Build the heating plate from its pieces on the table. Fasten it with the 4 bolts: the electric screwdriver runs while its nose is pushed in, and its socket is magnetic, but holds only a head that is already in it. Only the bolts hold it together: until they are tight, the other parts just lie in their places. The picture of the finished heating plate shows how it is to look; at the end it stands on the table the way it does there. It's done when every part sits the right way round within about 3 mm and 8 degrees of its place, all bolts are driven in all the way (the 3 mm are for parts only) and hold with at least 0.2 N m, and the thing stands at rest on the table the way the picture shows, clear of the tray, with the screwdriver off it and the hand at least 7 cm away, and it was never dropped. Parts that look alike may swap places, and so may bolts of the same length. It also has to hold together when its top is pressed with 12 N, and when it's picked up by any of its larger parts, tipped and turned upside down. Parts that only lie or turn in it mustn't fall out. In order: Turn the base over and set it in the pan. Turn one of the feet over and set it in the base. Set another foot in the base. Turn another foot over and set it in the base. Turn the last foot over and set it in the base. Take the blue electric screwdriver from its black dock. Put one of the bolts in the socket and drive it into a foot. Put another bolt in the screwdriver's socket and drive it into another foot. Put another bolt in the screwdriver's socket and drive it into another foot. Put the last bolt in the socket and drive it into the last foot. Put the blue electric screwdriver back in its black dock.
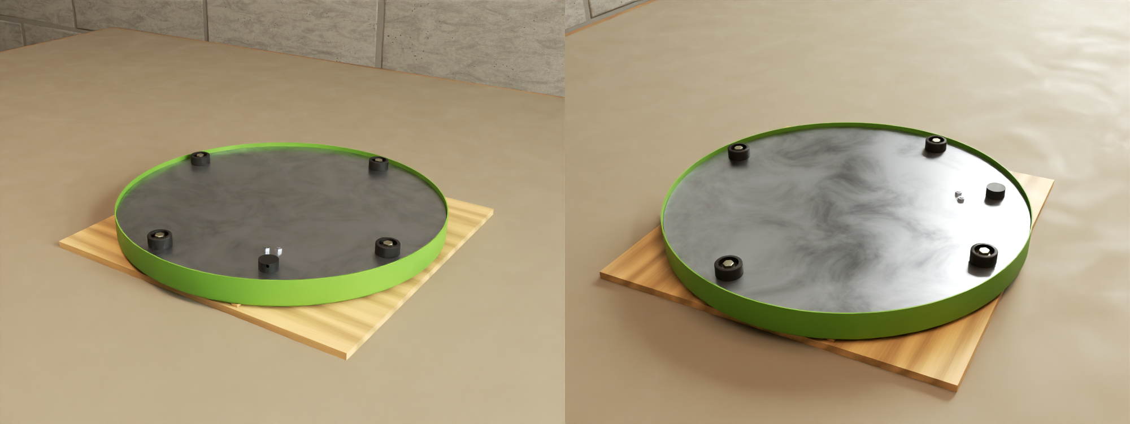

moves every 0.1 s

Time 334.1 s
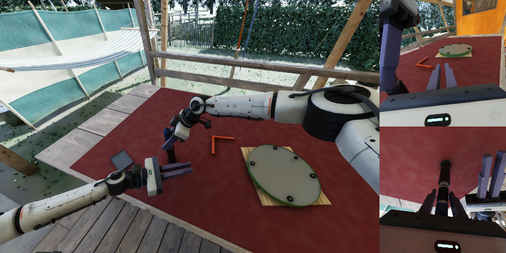C544 R471617348445583505488498401054e565536299 L501623319592521534536498407015e381585255

hold
hold
R503501499
R511501499
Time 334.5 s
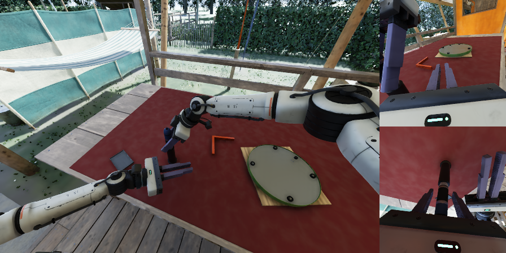C544 R472617347445583505488498401062e566536299 L501623319592521534536498407015e381585255

R520500498
R528499498
R532500497
R534500497
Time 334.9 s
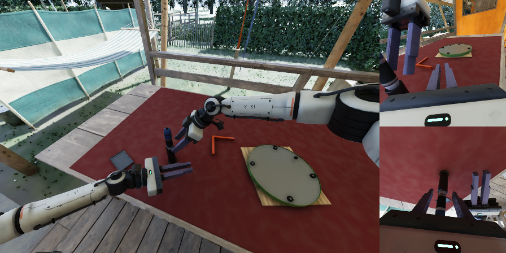C544 R484617346445583506488499401062e576534297 L501623319592521534536498407015e381585255

R529498497
R519493498
R509492498
R503495499
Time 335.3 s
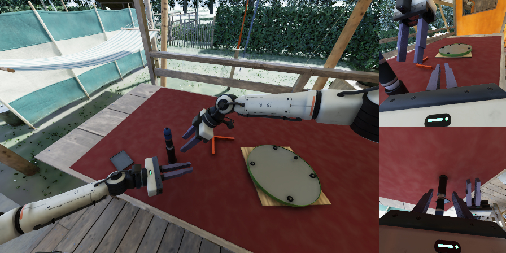C544 R492614346445583505488499401062e584532295 L501623319592521534536498407015e381585255

hold
hold
hold
hold
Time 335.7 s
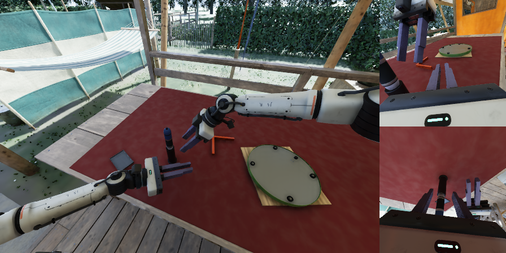C544 R492614346445583505488498401062e584532295 L501623319592521534536498407015e381585255

hold
hold
hold
hold
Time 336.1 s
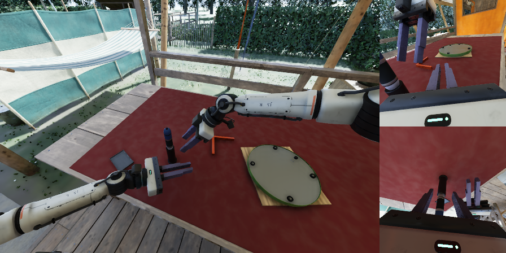C544 R492614346445583505488498401062e584532295 L501623319592521534536498407015e381585255

done
